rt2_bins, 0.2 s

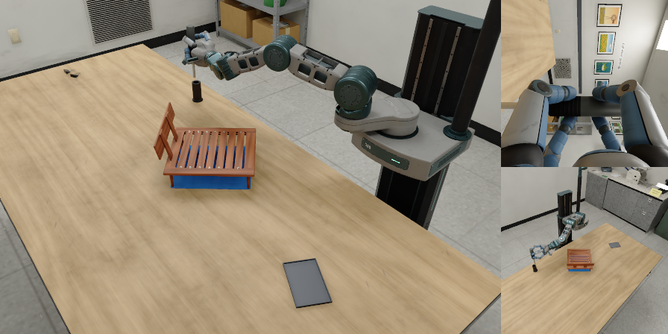R 305 -821 1028, -16 -99 0, -69 11 71, 42, tips 0 -30 156, 30 0 156, 0 31 156, -30 0 156. Base. Camera 1289 658 1746, -52 -60 -61, -75 66 0

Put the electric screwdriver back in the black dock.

0 120 122 125 128 128 127 211 128 128 128 128 128 128 128 128 128 128 128 128 128 128 128
